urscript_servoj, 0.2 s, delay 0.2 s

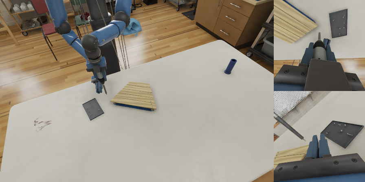R joints -42 -18 65 -102 -57 -25, 390 -184 76, 94 -26 -23, -33 -86 -38, 8. L joints -45 26 77 0 -104 32, 442 -146 232, -1 0 -100, -22 -98 0, 33. Torso joints 821. Base. Camera 1102 -160 832, -61 20 -76, 38 92 -6
servoj([-0.7369, -0.3074, 1.1398, -1.7856, -1.0014, -0.4302]) # right
rq_move(234) # right
servoj([-0.7815, 0.4599, 1.3469, 0.0034, -1.8081, 0.5623]) # left
rq_move(167) # left
set_torso([0.821])
set_base([0.000, 0.000, 0.0000])

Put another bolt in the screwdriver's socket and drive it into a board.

servoj([-0.5776, -0.3474, 1.2952, -1.6424, -0.7690, -0.2208]) # right
rq_move(231) # right
servoj([-0.6078, 0.3891, 1.4319, -0.0001, -1.8250, 0.3879]) # left
rq_move(255) # left
set_base([0.000, 0.000, 0.0001])
